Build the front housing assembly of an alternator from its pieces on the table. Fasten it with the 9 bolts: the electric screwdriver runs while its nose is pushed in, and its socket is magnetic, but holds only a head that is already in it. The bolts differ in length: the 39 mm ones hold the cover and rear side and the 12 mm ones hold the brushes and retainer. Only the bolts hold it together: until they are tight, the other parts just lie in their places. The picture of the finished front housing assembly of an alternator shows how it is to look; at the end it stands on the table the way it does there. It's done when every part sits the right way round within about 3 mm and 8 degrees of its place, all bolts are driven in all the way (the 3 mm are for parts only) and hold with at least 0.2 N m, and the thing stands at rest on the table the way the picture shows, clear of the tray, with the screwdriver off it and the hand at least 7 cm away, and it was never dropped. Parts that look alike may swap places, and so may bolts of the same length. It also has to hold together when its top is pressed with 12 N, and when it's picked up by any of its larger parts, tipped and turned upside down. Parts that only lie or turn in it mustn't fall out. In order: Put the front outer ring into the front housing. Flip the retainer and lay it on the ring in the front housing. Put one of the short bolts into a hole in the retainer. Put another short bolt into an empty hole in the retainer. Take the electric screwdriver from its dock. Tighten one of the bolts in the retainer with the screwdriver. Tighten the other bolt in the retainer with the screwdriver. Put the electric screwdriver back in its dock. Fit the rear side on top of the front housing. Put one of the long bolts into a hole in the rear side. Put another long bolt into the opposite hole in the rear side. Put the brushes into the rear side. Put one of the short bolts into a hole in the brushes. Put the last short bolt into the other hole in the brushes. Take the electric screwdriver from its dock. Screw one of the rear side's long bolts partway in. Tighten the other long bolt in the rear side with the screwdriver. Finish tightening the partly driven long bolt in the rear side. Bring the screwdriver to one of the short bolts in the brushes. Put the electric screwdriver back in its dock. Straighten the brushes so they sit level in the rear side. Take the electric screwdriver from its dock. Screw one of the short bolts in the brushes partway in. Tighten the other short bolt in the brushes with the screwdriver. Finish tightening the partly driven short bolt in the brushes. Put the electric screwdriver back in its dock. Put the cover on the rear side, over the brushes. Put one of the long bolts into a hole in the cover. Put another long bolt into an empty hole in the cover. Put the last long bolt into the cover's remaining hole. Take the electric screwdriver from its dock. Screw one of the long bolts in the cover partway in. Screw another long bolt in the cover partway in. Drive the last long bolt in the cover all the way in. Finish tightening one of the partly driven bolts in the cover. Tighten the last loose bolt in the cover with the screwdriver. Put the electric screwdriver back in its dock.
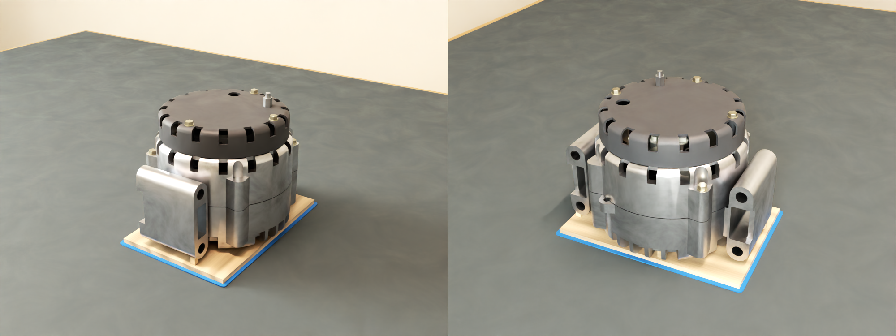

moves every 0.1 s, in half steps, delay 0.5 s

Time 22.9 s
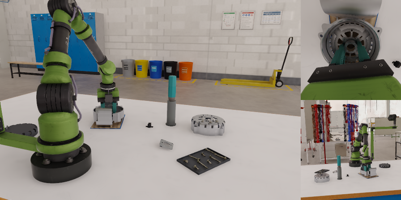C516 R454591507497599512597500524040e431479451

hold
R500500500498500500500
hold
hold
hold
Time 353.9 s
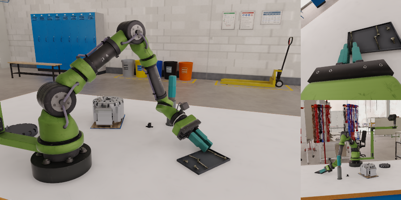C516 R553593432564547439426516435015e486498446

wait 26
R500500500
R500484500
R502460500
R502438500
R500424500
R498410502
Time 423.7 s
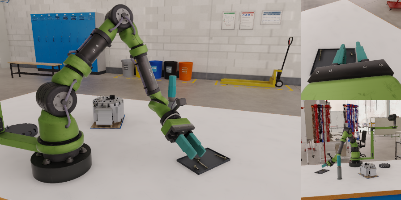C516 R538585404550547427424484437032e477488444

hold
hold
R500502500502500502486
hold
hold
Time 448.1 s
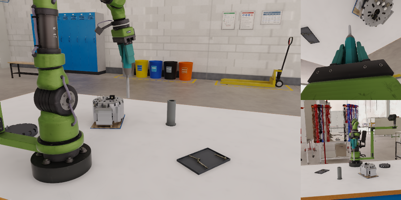C516 R478526482518598512444500583036e435465405

R479498491500506502500
hold
hold
hold
R500498500
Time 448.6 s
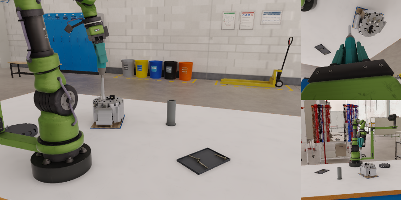C516 R455524475521598508463500593036e428467394

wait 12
R491498510
R483500523
R474502535
R465504543
R461506546
R461506546
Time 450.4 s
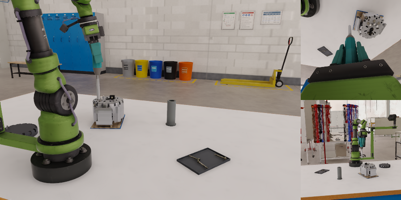C516 R453524473520598507465500594036e428467393

R466506539
R475508527
R489506514
hold
hold
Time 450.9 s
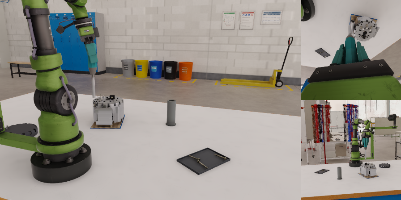C516 R445526483520598507466500594036e431466401

R500498500
hold
hold
hold
hold
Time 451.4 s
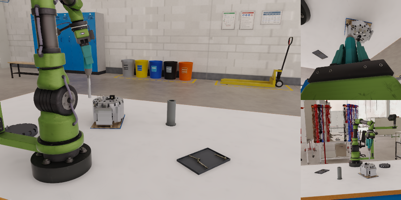C516 R440527489520598507465500594036e434465408

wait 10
R500500502
R508500512
R515502522
R519506523
R516512520
R508518512
R499522504
R498522500
R498518500
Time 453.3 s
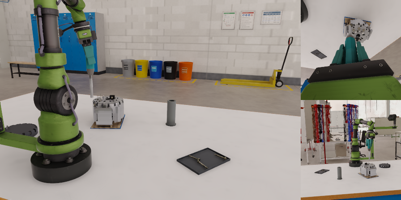C516 R442528492520598507465500594036e435465410

R500510500
R500504500
R500504500
hold
R500502500
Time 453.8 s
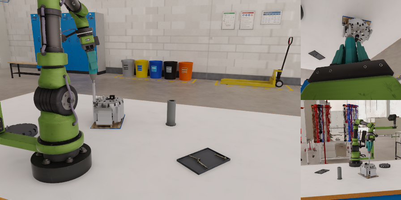C516 R443534495520598507465500594036e436466414

R500502500
R500504500
R500504500
R500506500
R500510500
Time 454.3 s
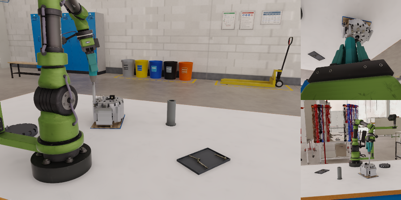C516 R443536495520598507465500594036e436466414

hold
hold
hold
hold
hold
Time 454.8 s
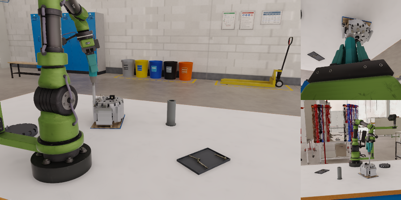C516 R443536495520598508465500594036e436466414

hold
hold
hold
hold
R500504498
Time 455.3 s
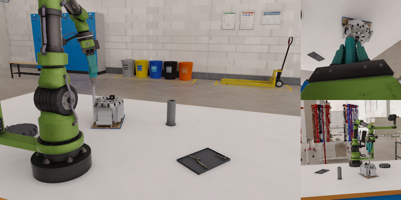C516 R443537495520598507465500594036e436466414

R500506498
R498508498
R498510498
hold
R500510500
hold
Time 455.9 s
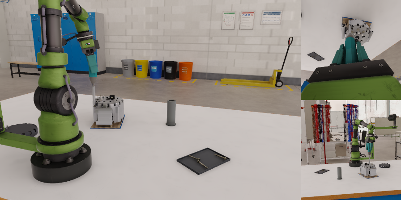C516 R443537495520598508465500594036e436466414

hold
hold
hold
hold
hold
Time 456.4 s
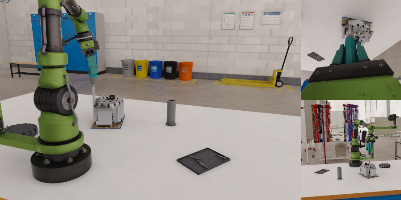C516 R443538495520598508465500594036e436466414

hold
hold
hold
hold
hold
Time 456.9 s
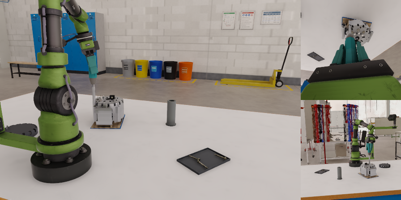C516 R443538495520598508465500594036e436466415

hold
hold
R498504498
R498500498
R500498498
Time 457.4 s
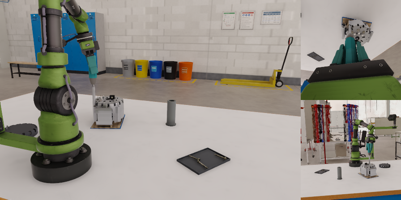C516 R443538495520598508465500594036e436466415

hold
hold
hold
hold
hold
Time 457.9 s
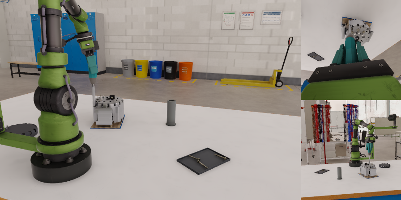C516 R443538495520598508465500594036e436466414

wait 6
R500498500
R500480500
R500460500
R502448502
R509450506
R525468524
R546488543
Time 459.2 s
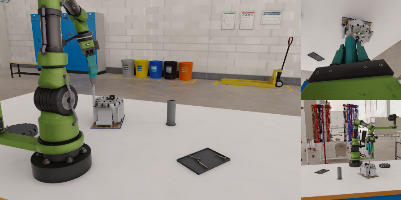C516 R443537495520598508465500594036e436466414

R556498552
R559498555
R561498555
R560498553
R550504542
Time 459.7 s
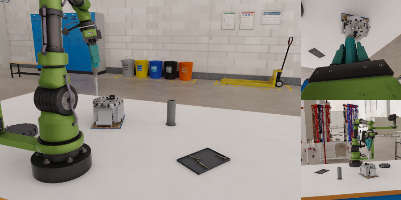C516 R447527498520598507465500594036e437466415

R535510528
R517518516
R505524505
R500516500
hold
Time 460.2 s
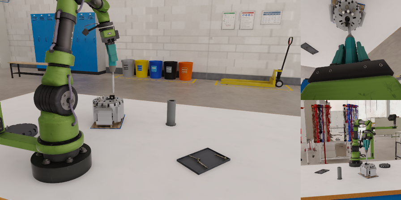C516 R463527513520598507466500594036e444469430

R498498500
hold
hold
hold
hold
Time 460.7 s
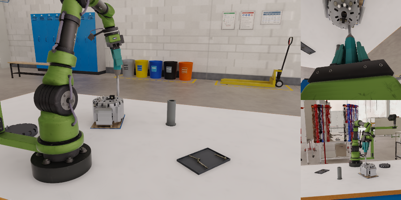C516 R466532516520598507465500594036e447471434

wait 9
R502500502
R507500514
R513502524
R515504524
R512506519
R506510512
R501510504
R498506500
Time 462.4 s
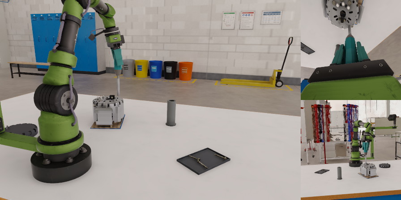C516 R467532517520598507465500594036e447471435

R498504498
R500504500
R500502500
R500502500
R500504500
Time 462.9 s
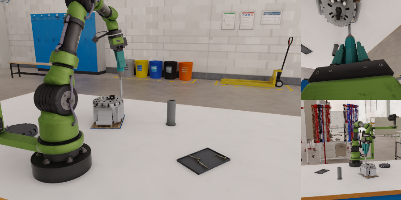C516 R469534521520598507465500594036e449474440

R500506500
R500508500
R500510500
R500510500
hold
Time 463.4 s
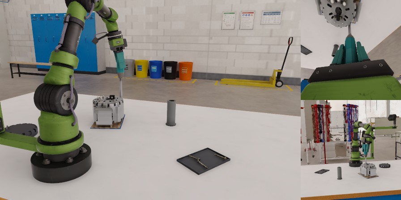C516 R469536521520598507465500594036e449474440

hold
hold
hold
hold
hold
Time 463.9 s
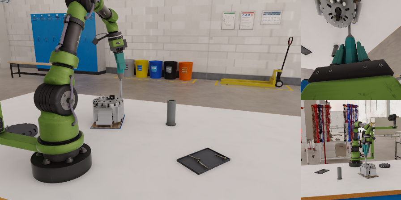C516 R469536521520598507465500594036e449474440

hold
hold
hold
R496502501
R498494500
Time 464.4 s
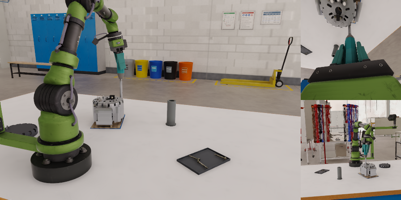C516 R469536521520598507465500594036e449474440

R498490500
R498486500
hold
hold
hold
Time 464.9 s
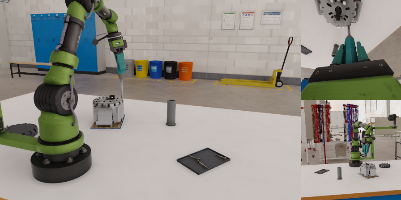C516 R469537521521598507465500594036e449474440

hold
hold
hold
hold
hold
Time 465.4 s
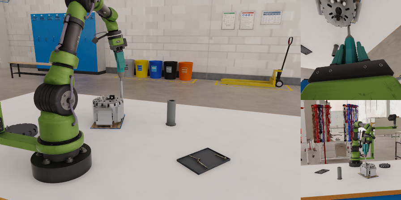C516 R469535521520598508465500594036e449473439

hold
hold
hold
hold
hold
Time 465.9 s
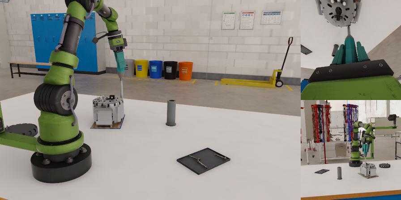C516 R469535521520598507465500594036e449473440

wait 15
R495498503
R488500506
R491502504
hold
R500502500
R500502500
R500504500
R498504500
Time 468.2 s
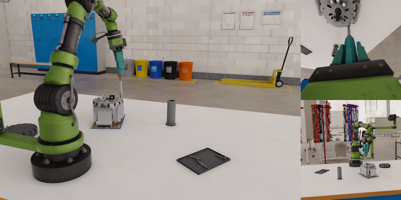C516 R468535521520598507465500594036e449474440

R498506500
R500508500
R500508500
hold
hold
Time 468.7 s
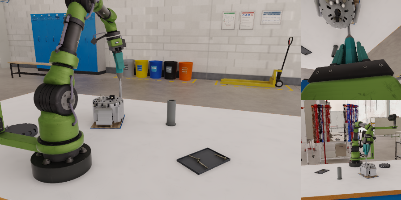C516 R468536522520598508465500594036e449474440

hold
hold
hold
hold
hold
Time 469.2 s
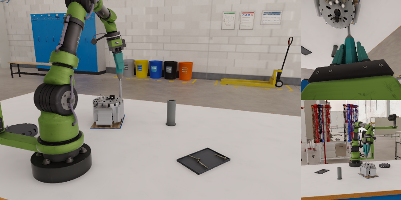C516 R468536522520598508465500594036e449474440

hold
hold
R498504500
R498500500
R498496500
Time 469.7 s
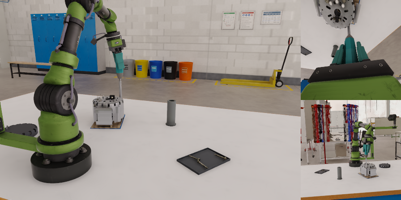C516 R468536522520598508465500594036e449474440

R500494500
R500492500
hold
hold
hold
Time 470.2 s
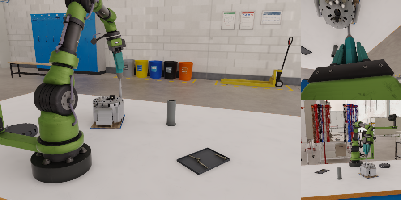C516 R467536522520598508465500594036e449474440

hold
hold
hold
hold
hold
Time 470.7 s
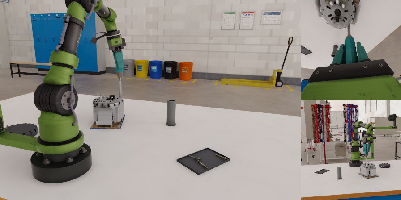C516 R467535522520598507465500594036e449474440

hold
hold
hold
hold
hold
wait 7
